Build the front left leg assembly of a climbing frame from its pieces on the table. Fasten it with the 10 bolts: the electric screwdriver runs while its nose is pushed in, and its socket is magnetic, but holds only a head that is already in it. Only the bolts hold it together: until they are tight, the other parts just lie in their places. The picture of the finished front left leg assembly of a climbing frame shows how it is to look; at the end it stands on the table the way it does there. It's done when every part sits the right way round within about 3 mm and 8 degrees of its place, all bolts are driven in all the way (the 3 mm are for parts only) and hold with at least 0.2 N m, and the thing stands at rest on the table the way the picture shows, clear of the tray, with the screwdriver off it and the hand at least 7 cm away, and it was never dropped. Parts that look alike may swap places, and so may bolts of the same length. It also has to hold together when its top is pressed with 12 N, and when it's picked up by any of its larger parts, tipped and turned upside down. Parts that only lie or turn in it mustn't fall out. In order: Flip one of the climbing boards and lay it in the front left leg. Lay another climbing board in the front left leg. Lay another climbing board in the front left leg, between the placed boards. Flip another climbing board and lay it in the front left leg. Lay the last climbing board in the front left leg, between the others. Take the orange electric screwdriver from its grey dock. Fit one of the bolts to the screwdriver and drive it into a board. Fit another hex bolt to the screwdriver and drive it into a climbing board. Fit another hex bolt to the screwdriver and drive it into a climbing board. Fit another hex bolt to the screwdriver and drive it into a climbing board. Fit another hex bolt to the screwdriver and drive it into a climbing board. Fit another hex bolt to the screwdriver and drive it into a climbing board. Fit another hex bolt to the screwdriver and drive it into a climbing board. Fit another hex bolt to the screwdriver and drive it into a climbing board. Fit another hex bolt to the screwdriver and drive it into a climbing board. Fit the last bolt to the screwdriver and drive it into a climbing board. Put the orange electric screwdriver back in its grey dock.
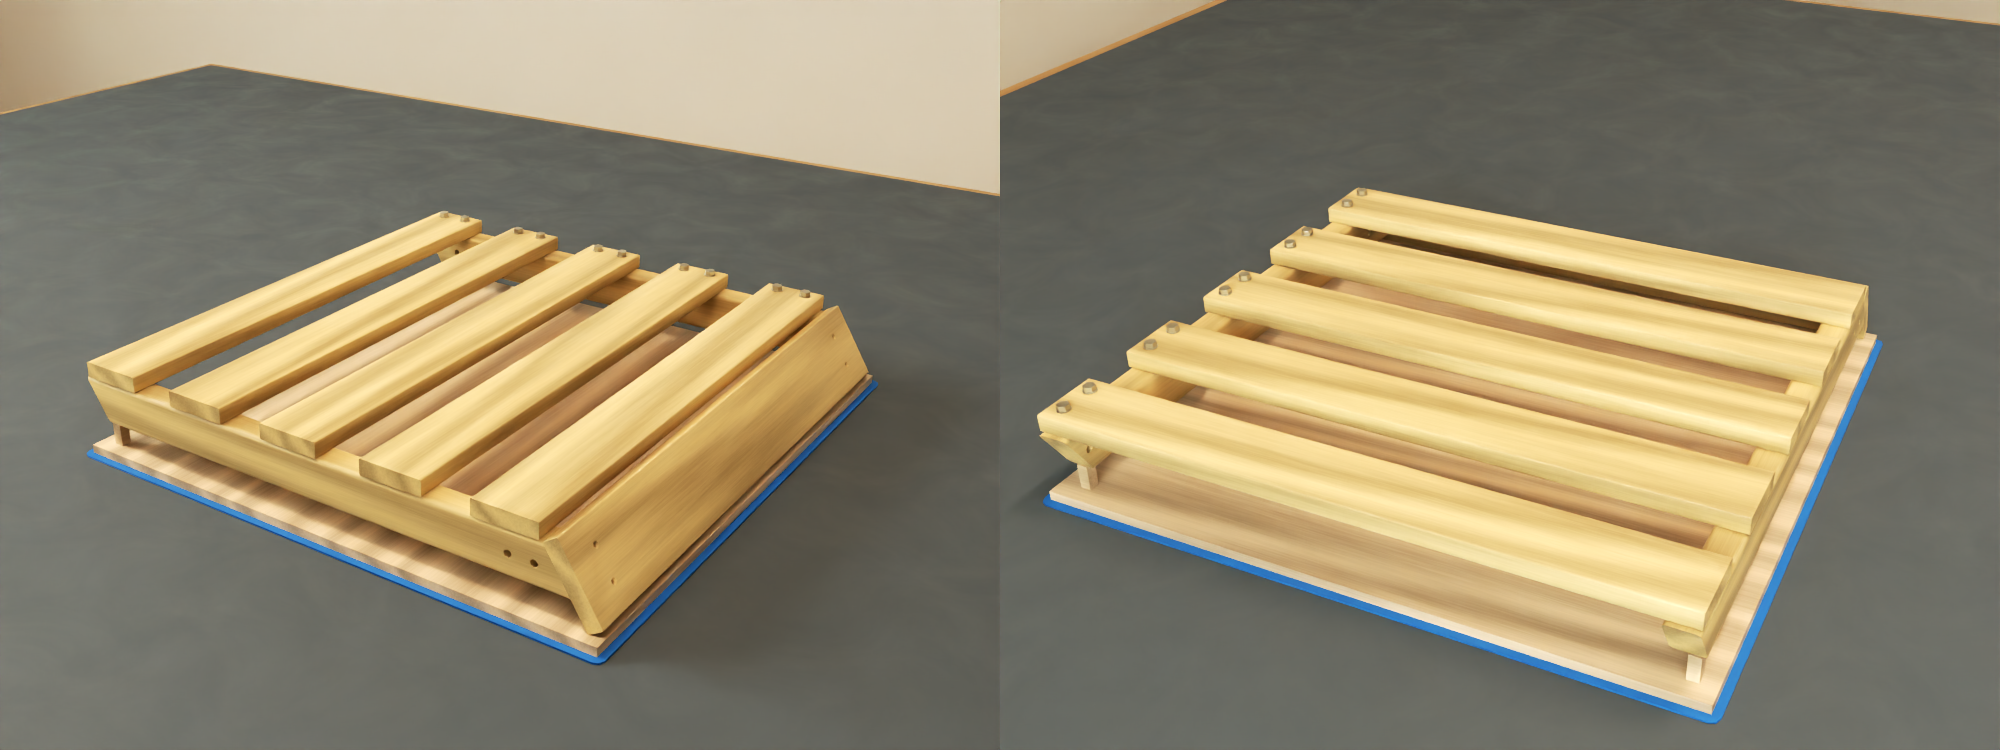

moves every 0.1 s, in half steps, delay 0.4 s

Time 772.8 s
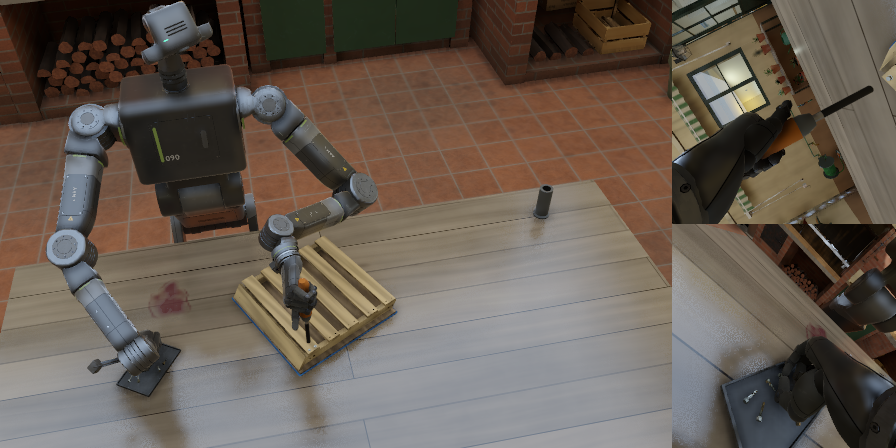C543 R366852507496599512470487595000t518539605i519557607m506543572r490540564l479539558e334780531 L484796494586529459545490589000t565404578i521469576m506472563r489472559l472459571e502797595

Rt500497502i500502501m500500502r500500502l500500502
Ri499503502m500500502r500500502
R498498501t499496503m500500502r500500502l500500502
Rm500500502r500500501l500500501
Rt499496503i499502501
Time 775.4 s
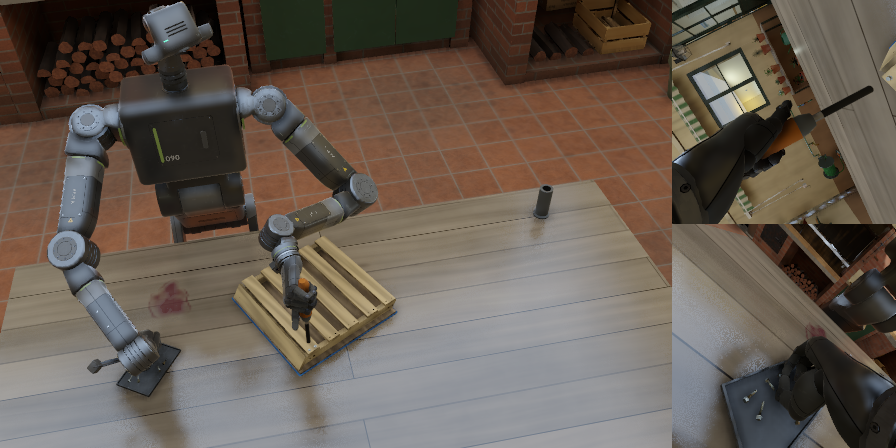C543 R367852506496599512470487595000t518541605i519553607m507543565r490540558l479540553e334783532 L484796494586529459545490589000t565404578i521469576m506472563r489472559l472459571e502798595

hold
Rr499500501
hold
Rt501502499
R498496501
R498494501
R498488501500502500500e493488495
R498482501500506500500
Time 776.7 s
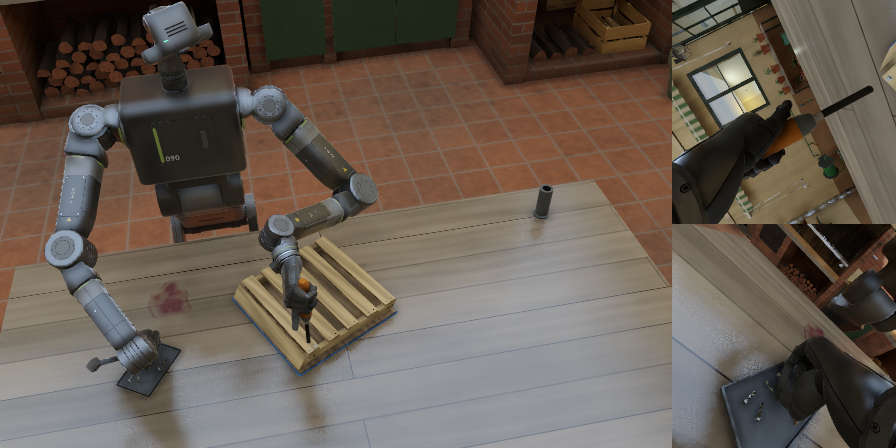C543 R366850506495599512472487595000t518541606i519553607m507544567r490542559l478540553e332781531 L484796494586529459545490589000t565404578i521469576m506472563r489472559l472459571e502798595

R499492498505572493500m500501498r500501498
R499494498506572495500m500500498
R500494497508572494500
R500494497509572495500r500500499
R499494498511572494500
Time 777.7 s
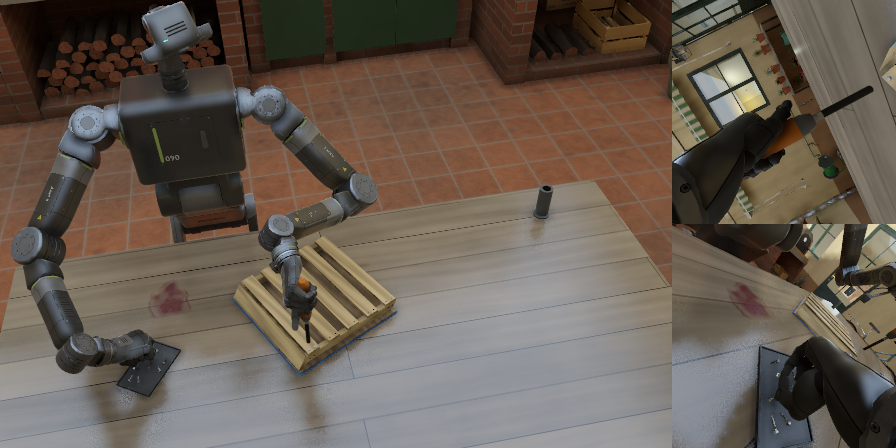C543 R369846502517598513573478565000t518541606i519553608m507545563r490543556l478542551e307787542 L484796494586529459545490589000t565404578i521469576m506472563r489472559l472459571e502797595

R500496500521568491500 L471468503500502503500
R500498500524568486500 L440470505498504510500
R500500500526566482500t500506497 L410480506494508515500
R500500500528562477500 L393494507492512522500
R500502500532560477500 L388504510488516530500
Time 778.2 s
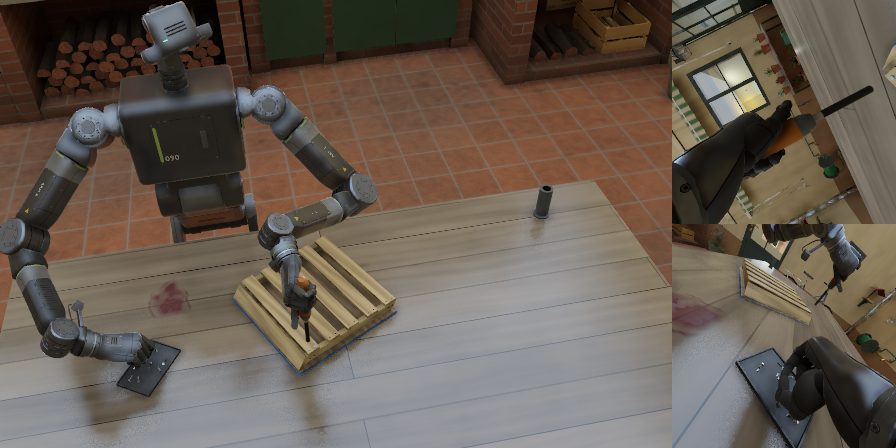C543 R368844500529595513595470507000t518541606i519553608m507545563r490543556l478542551e292790554 L483794494587529459545490589000t565404578i521469576m506472563r489472559l472459571e502797594

R503502500535558477500e479504535 L389514509486518534500
R503502500538558477500 L387520506486520534500
R503502500542556476500 L388522500486520534500e448532506
R503502500545552477500 L389524499485520535500
R504502499547546478500 L393534501486520537500
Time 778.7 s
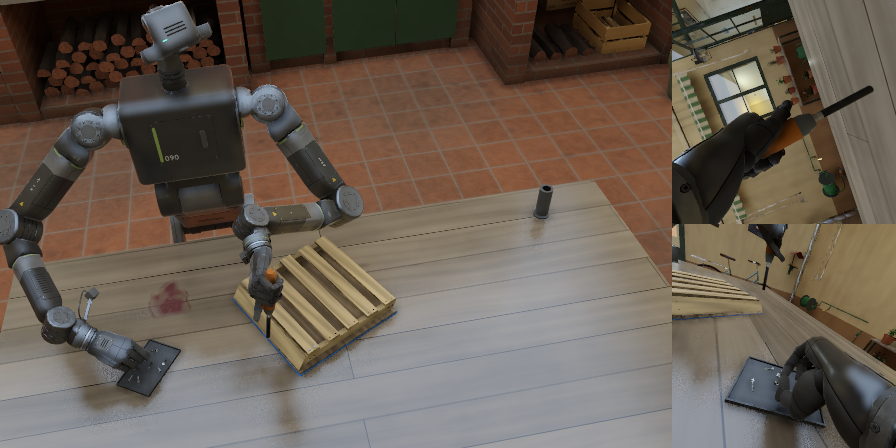C543 R367845499552585513576462447000t518541606i519553608m507545563r490543556l478542551e284793567 L461791495578539450553502585000t565404578i521469576m506472563r489472559l472459571e491803588

R506502501546542481500 L397548503488520536500
R503500500539532484500 L409560501486520534500e460532537
R501500502527522489500 L416570501486518534500
R501500502515512493500 L428570499488516527500
L438562496492512519500
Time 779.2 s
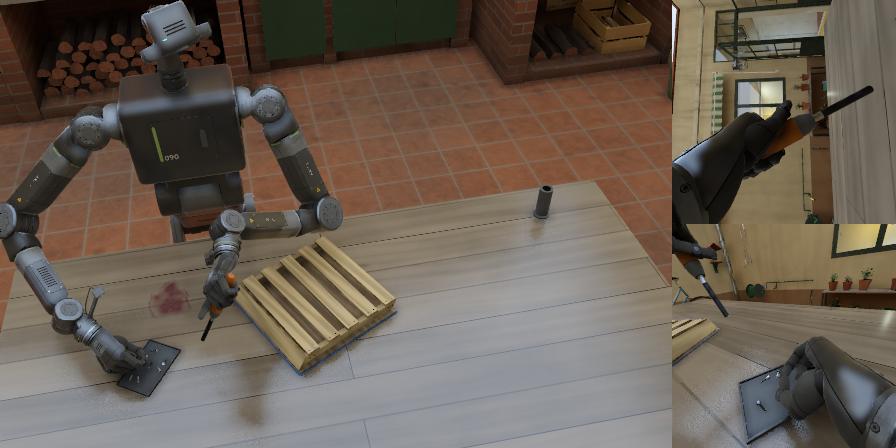C543 R366847499574567512533480408000t517541606i519553608m507545563r490543556l478542551e280792572 L431799495553552433562530572000t565404578i521469576m506472563r489472559l472459571e477812591

R501498502 L455546495494508512500
L475528497
L490510500
L498502501
hold
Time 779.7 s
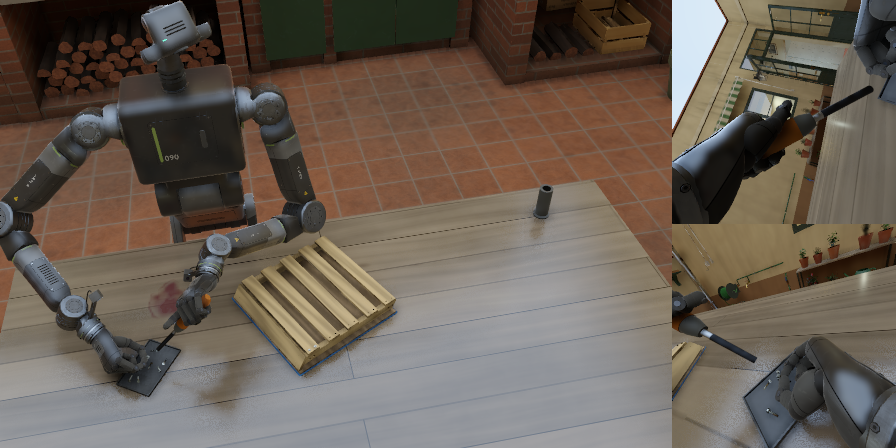C543 R366847499582557511515498401000t517541606i519553608m507545563r490543556l478542551e278788570 L409816494529555422561553559000t565404578i521469576m506472563r489473559l472459571e465820601

hold
hold
hold
Re502506506 L501498502
Re504518515
Re508526522
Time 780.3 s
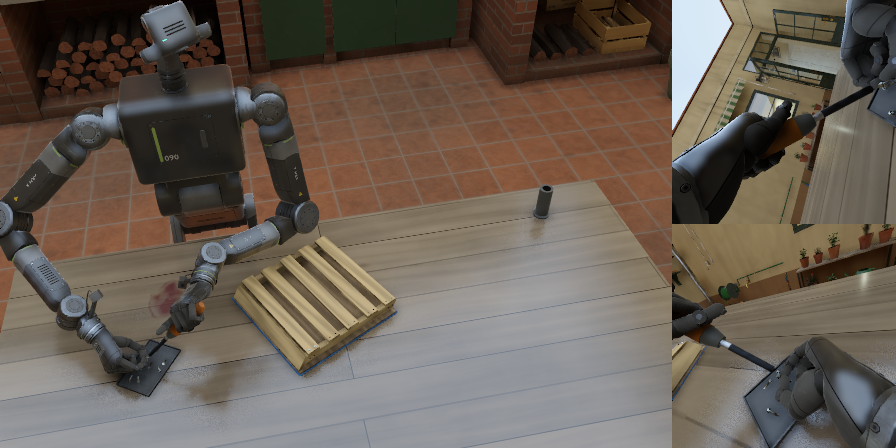C543 R366847499581557511515498401000t517541606i519553608m507545563r490543556l478542551e278788570 L405820494527554420561555558000t565404578i521469576m506472563r489473559l472459571e461821602

R503498500e511532527
Re515536532
Re520540535
Re524544537
Re531546539
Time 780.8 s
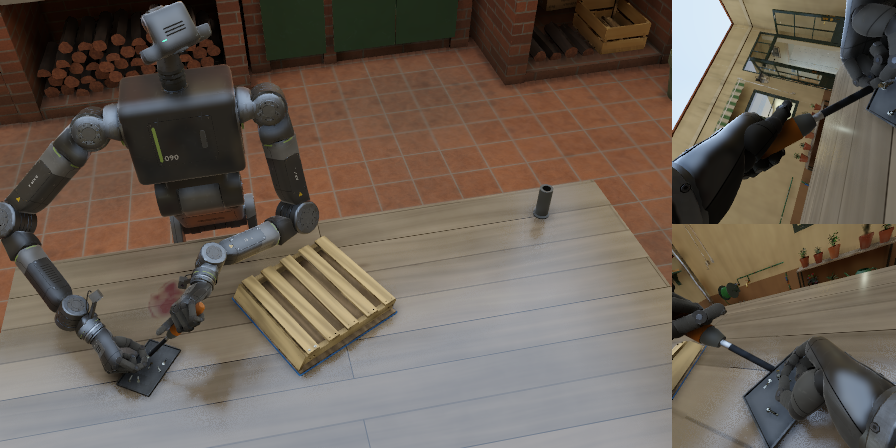C543 R366847499581557511515498401000t517541606i519553608m507545563r490543556l478542551e279791572 L405820494527554420561555558000t565404578i521469576m506472563r489473559l472459571e461821602

Re537550540
Re545550541
Re551550538
Re541536529
hold
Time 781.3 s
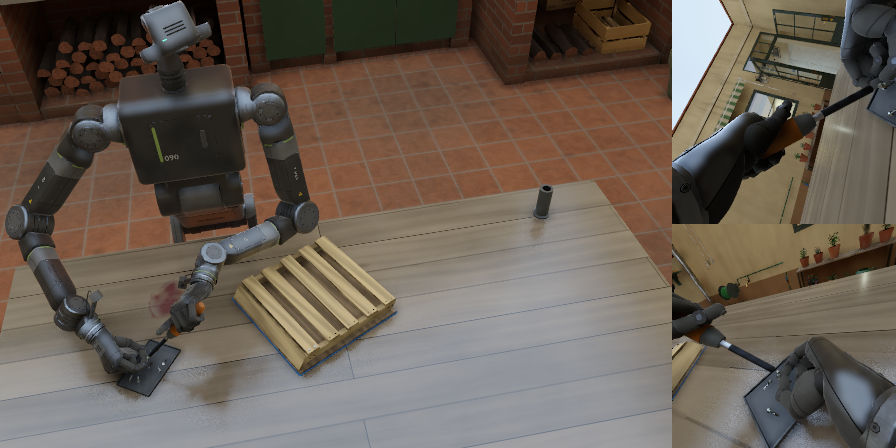C543 R367847499581557511515498401000t517541606i519553608m507545563r490543556l478542551e285801581 L405820494527554420561555558000t565404578i521469576m506472563r489473559l472459571e461821602

hold
hold
hold
hold
hold
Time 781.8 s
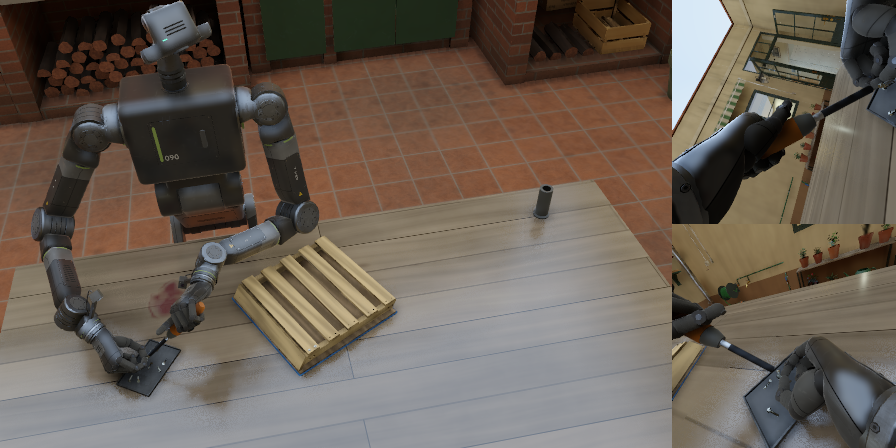C543 R367847499581557511515498401000t517541606i519553608m507545563r490543556l478542551e294811589 L405820494527554420561555558000t565404578i521469576m506472563r489473559l472459571e461821602

Le514494486
Le533484468
Le545474457
Le547468450
Le543464448
Le538464449
hold
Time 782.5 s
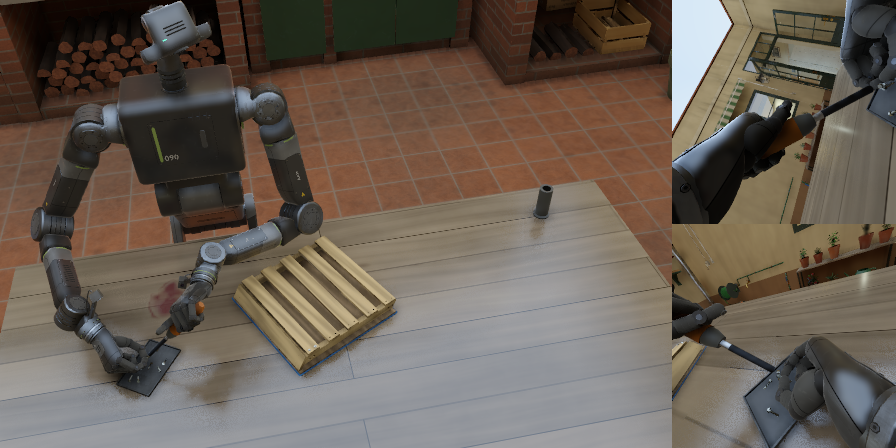C543 R367847499581557511515498401000t517541606i519553608m507545563r490543556l478542551e294811589 L405820494527554420561555558000t565404578i521469576m506472563r489473559l472459571e464820599

L503498500e510488484
hold
hold
L501498502
hold
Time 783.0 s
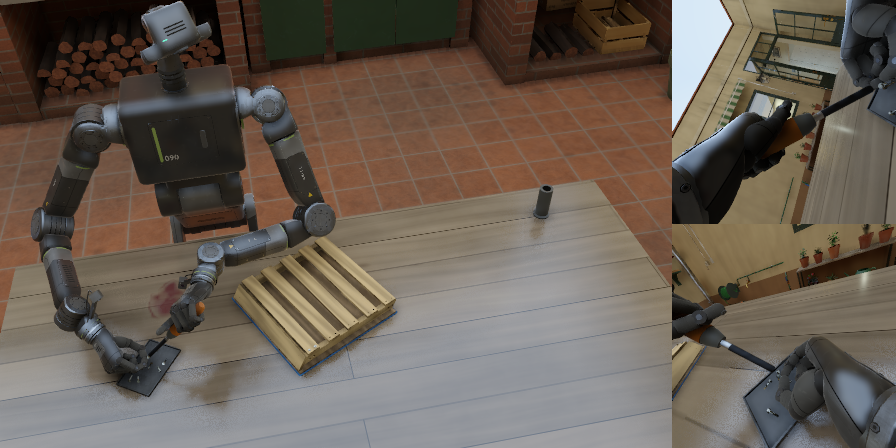C543 R367848499581557511515498401000t517541606i519553608m507545563r490543556l478542551e294811589 L405820493527554420561555558000t565404578i521469576m506472563r489473559l472459571e474812588

R501498502
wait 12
Rt501506497
hold
hold
hold
hold
hold
hold
hold
hold
hold
L503498503
L502500506
L502502509
hold
L501500504
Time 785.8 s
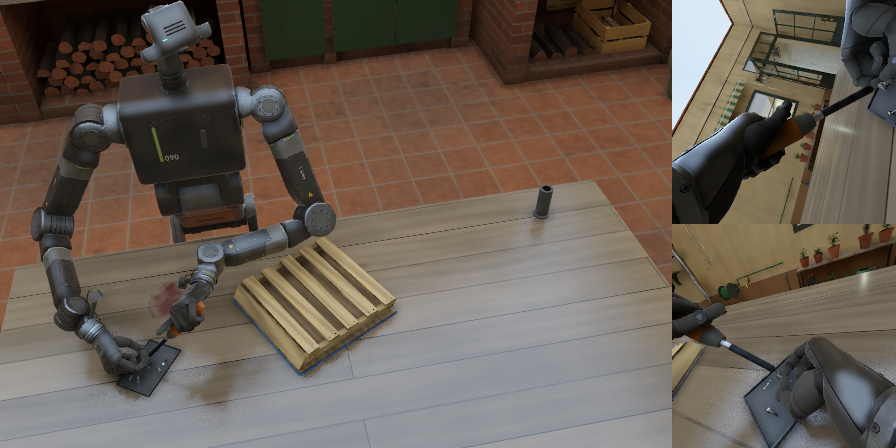C543 R367847499581557511515498401000t517541606i519553608m507545563r490543556l478542551e294811589 L405820493527554420561555558000t565404578i521469576m506472563r489473559l472459571e474811587

L500500503
hold
hold
hold
hold
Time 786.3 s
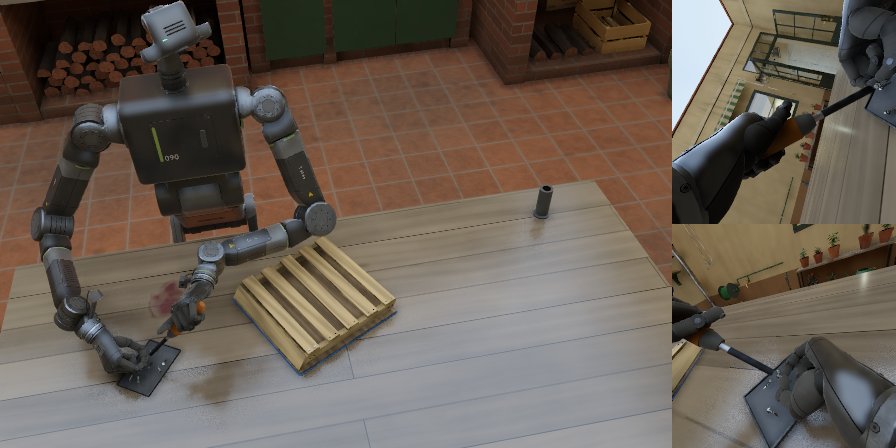C543 R367847499581557511515498401000t517541606i519553608m507545563r490543556l478542551e294811589 L405821495527554420561555558000t565404578i521469576m506472563r489473559l472459571e475812588

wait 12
L500498500
L496500498
L494500499
L498500501
L500500503
L501500502
L503500500
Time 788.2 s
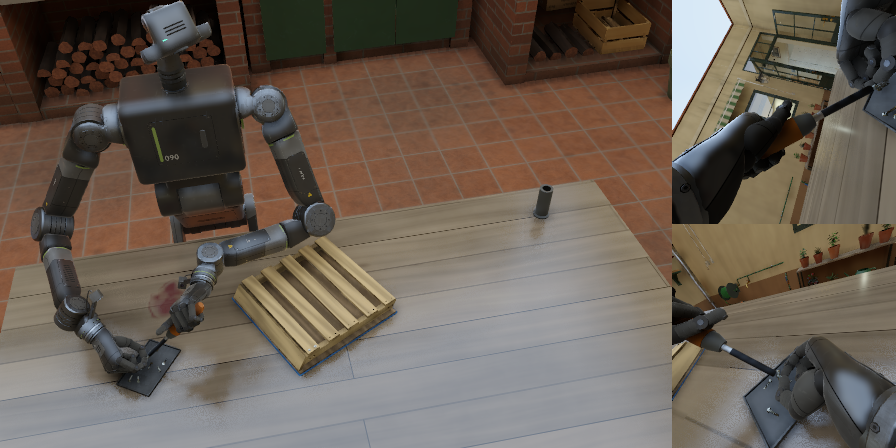C543 R367847499581557511515498401000t517541606i519553608m507545563r490543556l478542551e294811589 L404821494527554420561555558000t565404578i521469576m506472563r489473559l472459571e474812588

L502498499
hold
L499494498
L498494501
L500496503
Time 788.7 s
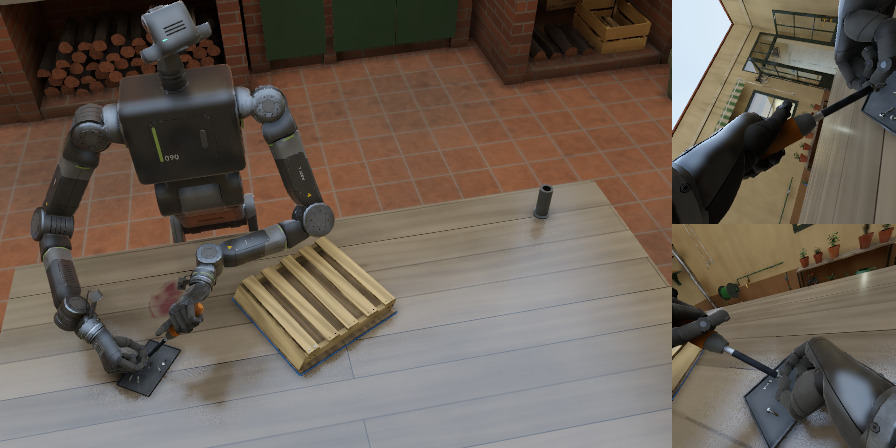C543 R367847499581557511515498401000t517541606i519553608m507545563r490543556l478542551e294811589 L404822494527554420561555558000t565404578i521469576m506472563r489473559l472459571e473812588

L502498506
L504500505
L504500502
L504500499
L503498497
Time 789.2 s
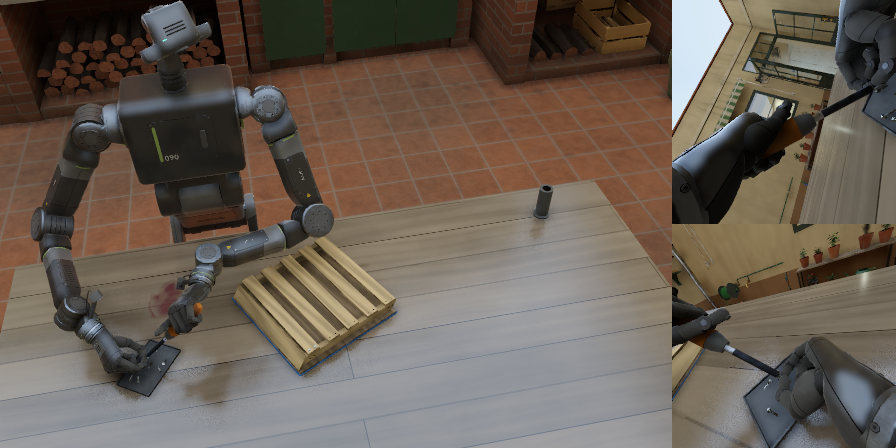C543 R367847499581557511515498401000t517541606i519553608m507545563r490543556l478542551e294811589 L403822494527554420561555558000t565404578i521469576m506472563r489473559l472459571e473812588

L499496498
hold
L500496503
hold
hold
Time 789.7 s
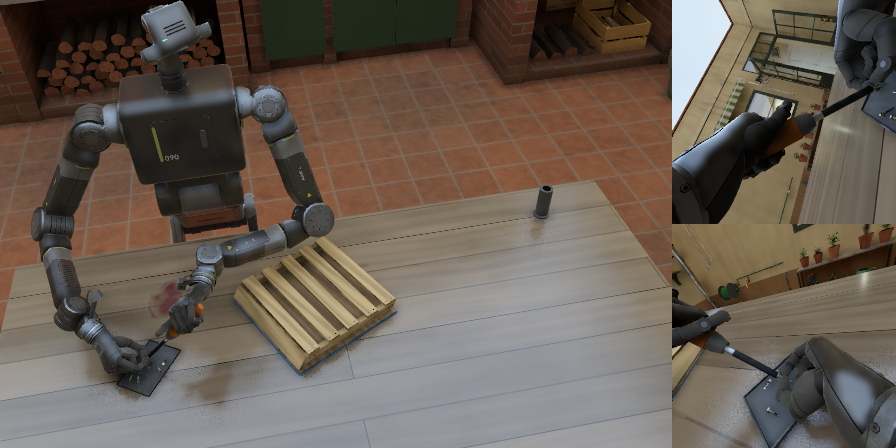C543 R367847499581557511515498401000t517541606i519553608m507545563r490543556l478542551e294811589 L404822494527554420561555558000t565404578i521469576m506472563r489473559l472459571e473812588

L501500502
hold
hold
R503496500
hold
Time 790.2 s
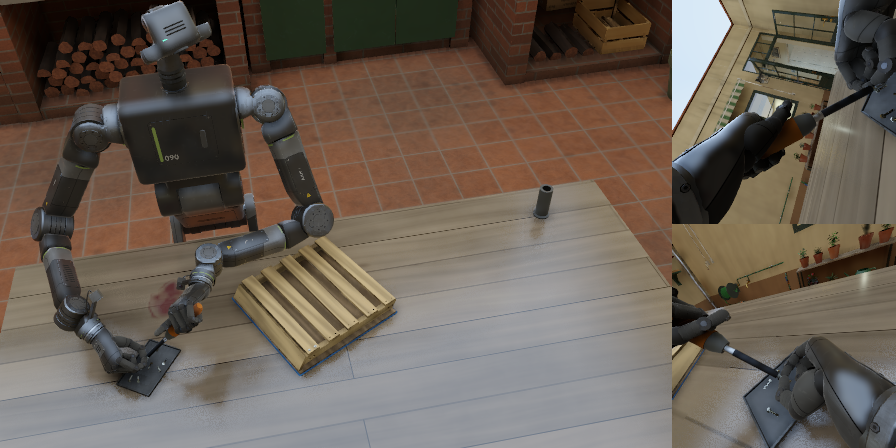C543 R366848499581557511515498401000t517541606i519553608m507545563r490543556l478542551e294811589 L403822494527554420561555558000t565404578i521469576m506472563r489473559l472459571e473812588

hold
hold
hold
hold
hold
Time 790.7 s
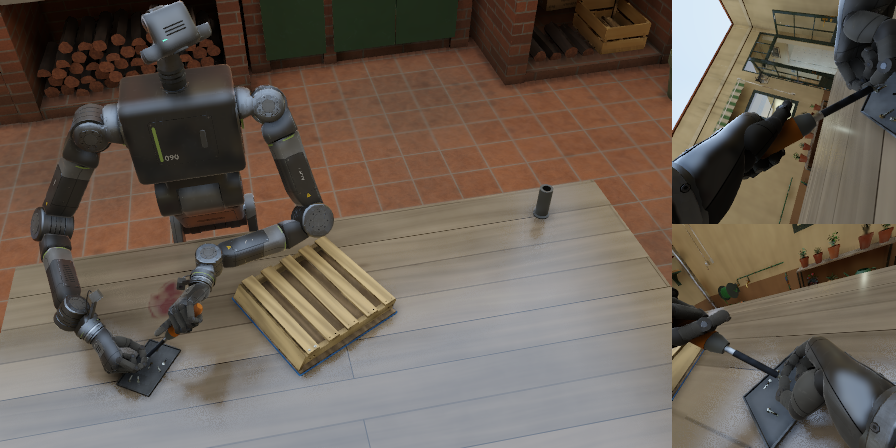C543 R366847499581557511515498401000t517541606i519553608m507545563r490543556l478542551e294811589 L403822494527554420561555558000t565404578i521469576m506472563r489473559l472459571e473813588

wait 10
Rt502506496
hold
Ri501495497 L500496500494506499500
L497494497488514497500
L496492495482520497500
L496492495480520498500
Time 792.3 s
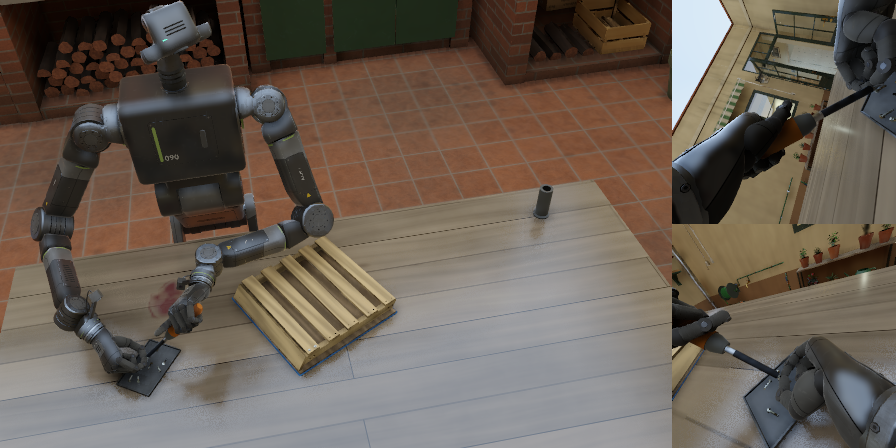C543 R366847499581557511515498401000t517541606i519553608m507545563r490543556l478542551e294811589 L403822494527554420560555558000t565404578i521469576m506472563r489473559l472459571e473813588

L496492498480520498500
L496492498480522498500
L495492497479522496500
L495492497479520496500
L500498500493508498500
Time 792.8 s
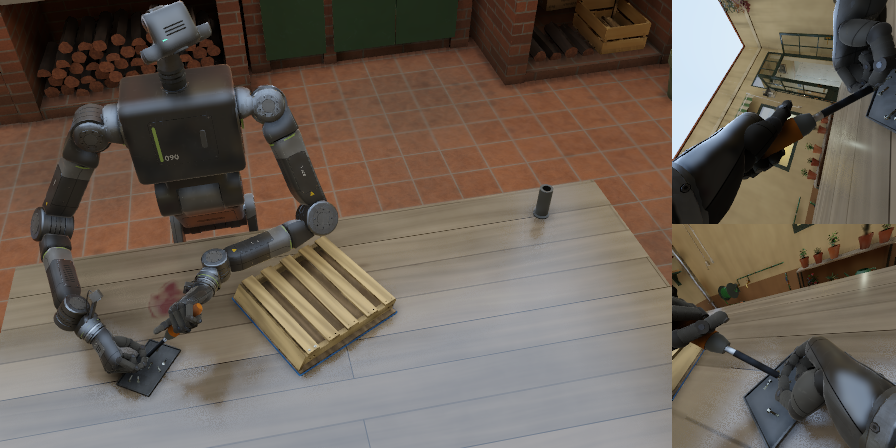C543 R367847499581557511515498401000t518541606i519553608m507545563r490543556l478542551e294811589 L402820493518544412568559544000t565404578i521469576m506472563r489473559l472459571e476811589

L504502502510490502500
L507502505522478505500
L507504505525476506500
L507506505525476506500
L506506508524474504500
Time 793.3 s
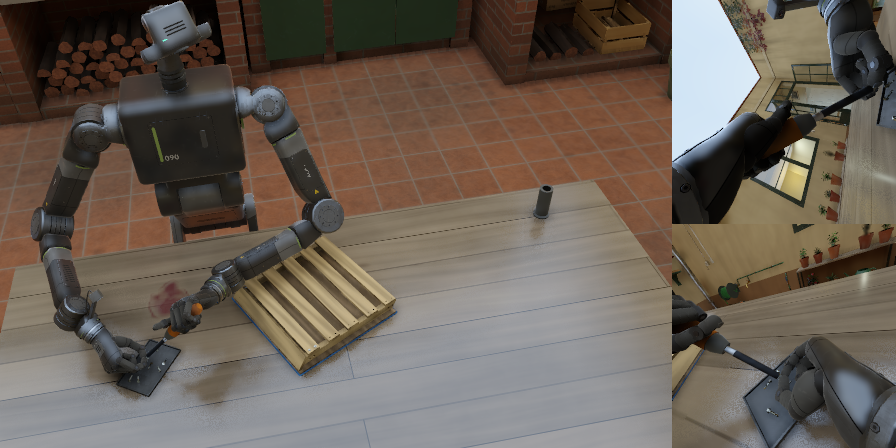C543 R367847499581557511515498401000t518541606i519553608m507545563r490543556l478542551e294811589 L400818492505530405575562523000t565404578i521469575m506472563r489473558l472459571e480810589

L506506508525474503500
L506504508527474504500
L506504508525476506500
L505504509524476504500
L505504509524476504500
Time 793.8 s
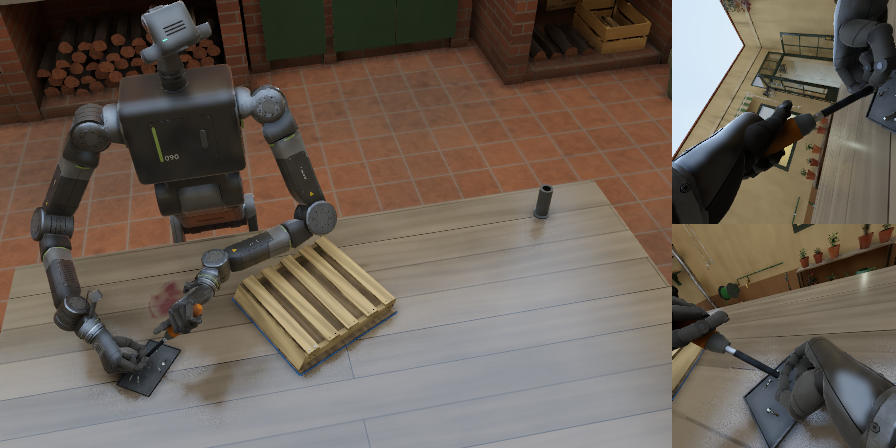C543 R367847499581557511515498401000t518541606i519553608m507545563r490543556l478542551e294811589 L402821493521548415565558549000t565404578i521469575m506472563r489473558l472459571e474813591

L506504511525476506500
L506504511525474506500
L503502510525474503500
L503502510525474503500
L503502510524476504500
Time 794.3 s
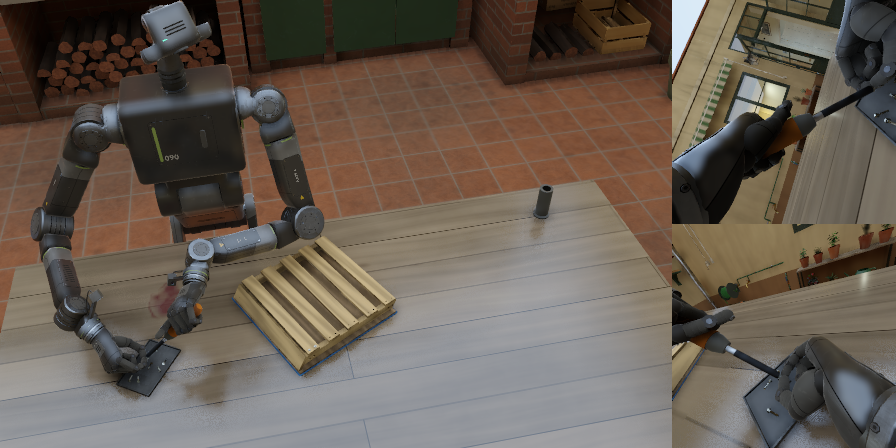C543 R366847499581557511515498401000t518541606i519553608m507545563r490543556l478542551e294811589 L404824496535565433550547573000t565404578i521469575m506472563r489473558l472459571e465816590

L503502507518482503500
hold
L501498502
hold
hold
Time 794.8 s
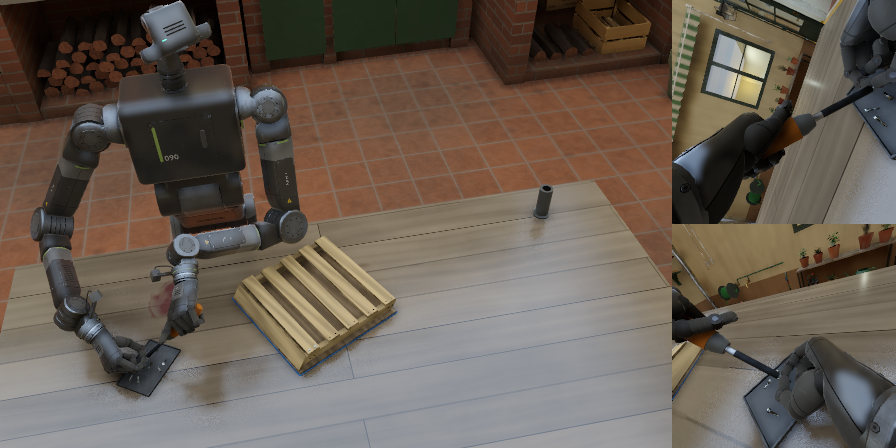C543 R366847499581557511515498401000t518541606i519553608m507545563r490543556l478542551e294811589 L406826499545579458531531590000t565404578i521469575m506472563r489473558l472459571e453817588

hold
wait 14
L500498500497502500500
L500496497489510499500
L499494493480518498500
L498492491476524496500
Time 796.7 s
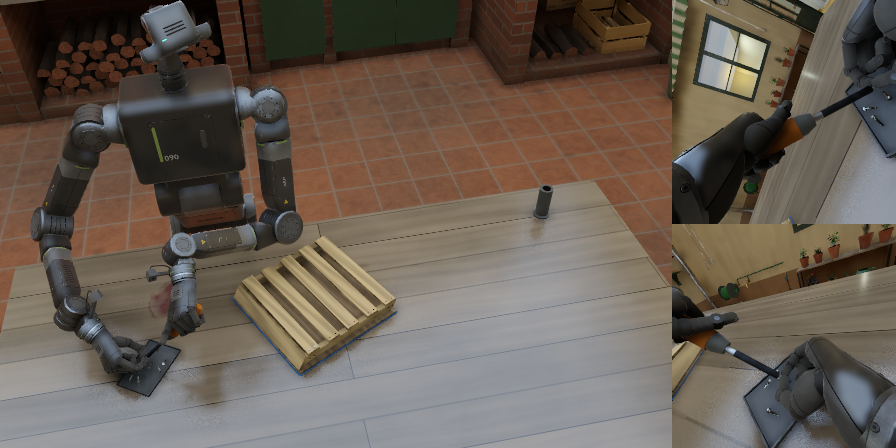C543 R366847499582557511515498401000t518541606i519553608m507545563r490543556l478542551e294811589 L406826500545581462528527592000t565404578i521469575m506472563r489473558l472459571e451816587

L497492493476524496500
L497492493476524496500
L497494493476524496500
L497492493476524496500
L498492494476524496500
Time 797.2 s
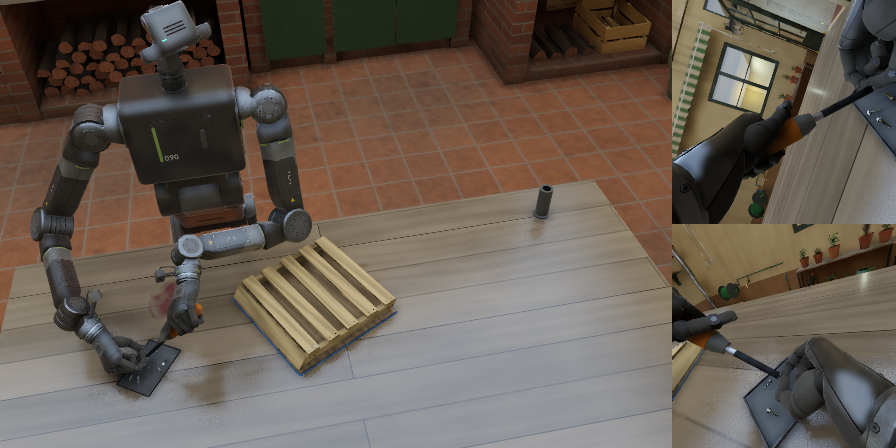C543 R367847499582557511515498401000t518541606i519553608m507545563r490543556l478542551e294811589 L405825498541573446541539583000t565404578i521469575m506472563r489473558l472459571e457817589

L498492494475524497500
L497492493475522497500
L495492494476522496500
L495492497478524498500
L496492495476524496500
